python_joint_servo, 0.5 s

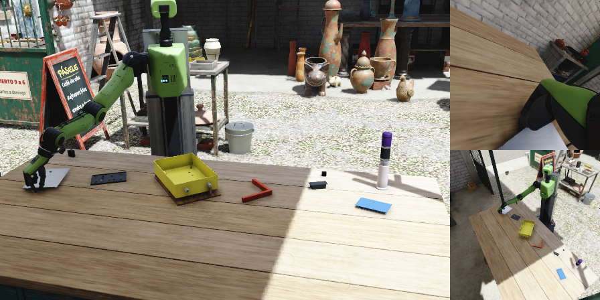R joints 47 33 40 -61 39, 621 -567 775, 1 0 -100, 53 -85 0, 0, tips 15 38 125, 16 56 126, 6 43 74, -10 40 66. Torso joints 618. Base. Camera 2413 -6 1590, -92 11 -37, 13 99 -3
arm.servo_j([0.823, 0.582, 0.690, -1.067, 0.675])
arm.gripper.move(0.000)
arm.move_thumb(0.015, 0.038, 0.125)
arm.move_index(0.016, 0.056, 0.126)
arm.move_middle(0.006, 0.043, 0.074)
arm.move_ring(-0.010, 0.040, 0.066)
torso.move(0.618)
base.move(0.000, 0.000, 0.000)

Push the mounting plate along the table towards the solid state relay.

arm.servo_j([0.714, 0.604, 0.867, -1.189, 0.795])
arm.move_thumb(0.015, 0.037, 0.124)
arm.move_index(0.015, 0.056, 0.126)
